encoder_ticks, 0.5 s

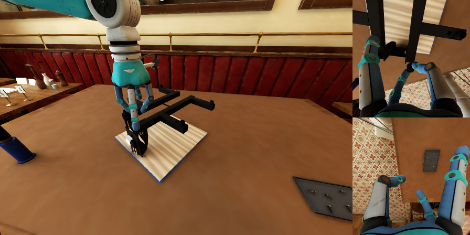R joints 122 78 -125 129 -73 61 -92, 351 -295 1071, 0 1 -100, 87 -49 -1, 36, tips 0 -25 123, 95 0 110, 0 25 123, -93 0 112. L joints 65 70 -74 127 -99 79 20, 357 269 966, 0 0 -100, 64 -77 0, 11, tips 0 11 123, 81 0 119, 0 -13 124, -81 0 119. Torso joints 519. Base. Head 28 34. Camera 154 41 1132, 73 39 -56, 47 -88 0
3441,2940,626,3513,1220,2737,1002,36,0,-25,123,95,0,110,0,25,123,-93,0,112,2789,2847,1211,3487,923,2948,2279,11,0,11,123,81,0,119,0,-13,124,-81,0,119,519,0,0,2048,2365,2435

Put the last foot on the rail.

3441,2940,626,3512,1220,2737,1002,36,0,-24,123,96,0,109,0,25,123,-96,0,108,2770,2826,1164,3466,873,2908,2283,0,0,4,120,81,0,119,0,-4,119,-82,0,119,519,0,0,2048,2365,2435
